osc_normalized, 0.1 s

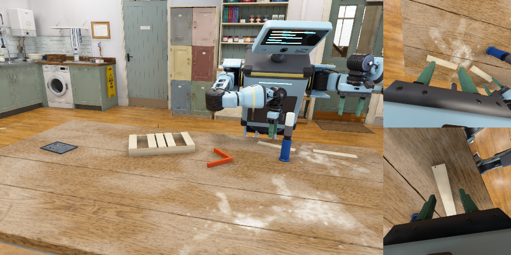R 320 5 66, 0 0 -100, -94 34 0, 56. L 451 292 232, -1 0 -100, 0 -100 0, 56. Base. Camera 1631 -119 491, -93 -22 -31, -23 97 2

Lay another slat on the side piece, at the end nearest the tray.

[0.000, 0.000, -0.006, 0.000, 0.000, 0.000, -0.02, 0.000, 0.000, 0.000, 0.000, 0.000, 0.000, -0.02, 0.000, 0.000, 0.000]
